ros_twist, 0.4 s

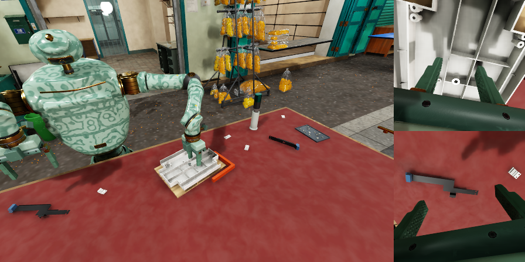R 442 -160 172, 0 0 -100, 0 100 0, 110. L 513 406 36, 0 0 -100, 97 24 0, 54. Base. Camera 1084 188 598, -77 32 -55, 41 91 -5

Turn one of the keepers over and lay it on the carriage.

right_twist: {linear: {x: 0.000, y: 0.000, z: 0.000}, angular: {x: 0.00, y: 0.00, z: 0.00}}
right_gripper: {position: 0.110}
left_twist: {linear: {x: -0.001, y: -0.002, z: 0.093}, angular: {x: 0.00, y: 0.00, z: 0.00}}
left_gripper: {position: 0.054}
cmd_vel: {linear: {x: 0.000, y: 0.000}, angular: {z: 0.000}}
